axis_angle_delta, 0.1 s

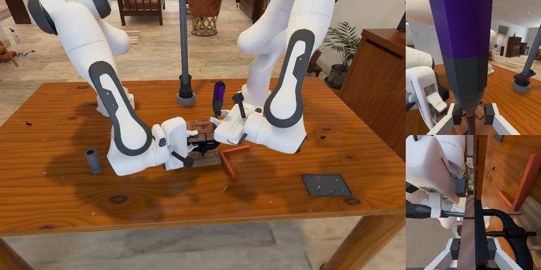R 479 25 133, -40 92 0, 0 0 -100, 34. L 447 105 207, -53 -85 3, -85 53 2, 30. Camera 1118 3 669, -78 6 -63, 7 100 1

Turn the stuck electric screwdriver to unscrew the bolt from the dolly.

right position: 0.0 0.0 0.0; rotation: 0.94 -0.30 -0.15 0.2; gripper: 0.0
left position: 0.2 -0.1 0.0; rotation: -0.08 -0.07 -0.99 13.6
